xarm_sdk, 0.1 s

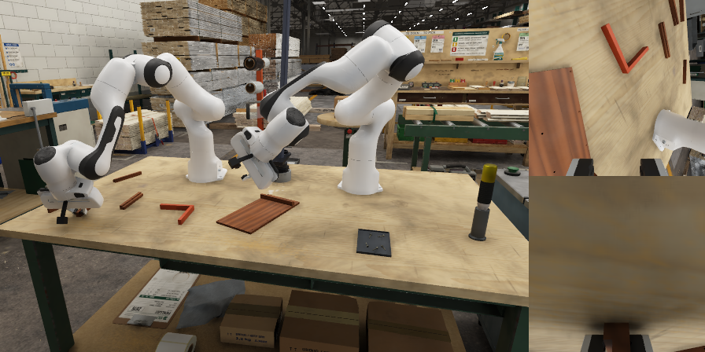R 558 -634 18, -45 -12 -89, 26 -97 0, 16. L 464 -32 182, -20 -69 -70, -35 -61 71, 36. Camera 1548 340 538, -92 -25 -31, -25 97 -2
right.set_servo_cartesian([557.7, -634.2, 18.1, 179.9, 27.7, 15.1])
right.set_gripper_position(173)
left.set_servo_cartesian([464.3, -31.8, 181.5, 134.6, -7.1, -23.0])
left.set_gripper_position(380)

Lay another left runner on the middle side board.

right.set_servo_cartesian([557.7, -634.2, 23.2, 179.9, 27.7, 15.1])
right.set_gripper_position(0)
left.set_servo_cartesian([464.4, -31.6, 181.7, 134.6, -7.1, -23.0])
